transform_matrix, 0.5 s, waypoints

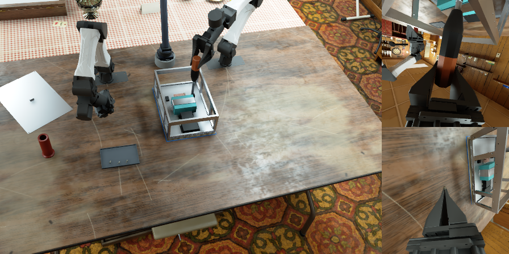R 285 -301 851, -16 59 -79, 6 80 59, 2. L 257 60 963, 62 -71 -33, 76 65 0, 34. Camera 1401 -410 2071, -58 25 -78, 29 95 9
right matrix: -0.986 0.059 -0.157 0.285 -0.046 0.804 0.593 -0.301 0.161 0.592 -0.790 0.851; gripper: 0.002
left matrix: -0.212 0.758 0.617 0.257 0.254 0.652 -0.714 0.060 -0.944 0.005 -0.331 0.963; gripper: 0.034

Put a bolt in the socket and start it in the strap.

right matrix: -0.914 0.386 -0.123 0.278 0.209 0.711 0.672 -0.280 0.347 0.589 -0.730 0.863; gripper: 0.000
left matrix: -0.213 0.757 0.618 0.258 0.253 0.654 -0.713 0.059 -0.944 0.005 -0.330 0.971; gripper: 0.024
